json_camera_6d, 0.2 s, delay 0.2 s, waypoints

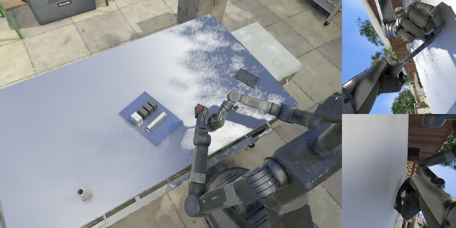R 215 64 1406, -84 35 42, 11 86 -49, 0, tips 18 38 106, 19 51 108, 7 45 63, -10 43 56, -22 42 50. L 129 -37 1315, -55 -55 63, -77 62 -14, 0, tips 35 -63 103, 20 -36 70, 6 -35 70, -9 -30 65, -21 -29 64. Base. Camera 1244, 4 -50 -87
{"right": {"position": [0.215, 0.064, 1.406], "rotation": [0.535, 0.365, 0.762, 0.110, 0.865, -0.491], "gripper": 0.000, "thumb": [0.018, 0.038, 0.106], "index": [0.019, 0.051, 0.108], "middle": [0.007, 0.045, 0.063], "ring": [-0.010, 0.043, 0.056], "little": [-0.022, 0.042, 0.050]}, "left": {"position": [0.129, -0.037, 1.315], "rotation": [0.311, 0.560, 0.768, -0.773, 0.619, -0.139], "gripper": 0.000, "thumb": [0.035, -0.063, 0.103], "index": [0.020, -0.036, 0.070], "middle": [0.006, -0.035, 0.070], "ring": [-0.009, -0.030, 0.065], "little": [-0.021, -0.029, 0.064]}, "base": [0.000, 0.000, 0.000]}

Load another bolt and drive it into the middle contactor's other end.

{"right": {"position": [0.216, 0.065, 1.407], "rotation": [0.537, 0.365, 0.760, 0.107, 0.865, -0.491], "gripper": 0.000, "thumb": [0.018, 0.042, 0.104], "index": [0.020, 0.048, 0.105], "middle": [0.007, 0.045, 0.063], "ring": [-0.010, 0.043, 0.056], "little": [-0.021, 0.041, 0.051]}, "left": {"position": [0.131, -0.034, 1.320], "rotation": [0.314, 0.560, 0.767, -0.773, 0.620, -0.136], "gripper": 0.000, "thumb": [0.035, -0.064, 0.102], "index": [0.021, -0.044, 0.055], "middle": [0.005, -0.045, 0.056], "ring": [-0.010, -0.042, 0.055], "little": [-0.022, -0.041, 0.047]}, "base": [0.000, 0.000, 0.000]}
